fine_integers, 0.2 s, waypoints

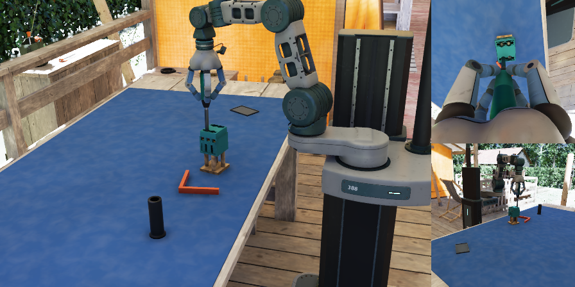R -62 -521 279, 0 -1 -100, 91 42 0, 28, tips 0 -20 156, 22 0 156, 0 27 157, -24 0 157. Base. Camera 1505 34 823, -87 -29 -40, -31 95 -3
-6232,-52058,27907,16898,26416,-65,2762,0,-2010,15577,2163,0,15645,0,2652,15707,-2426,0,15683,0,0,0

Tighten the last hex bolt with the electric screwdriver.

-6170,-52113,27249,16930,26451,-19,1296,0,523,14043,-1803,0,12851,0,-1475,12894,1603,0,12875,-1,0,-1
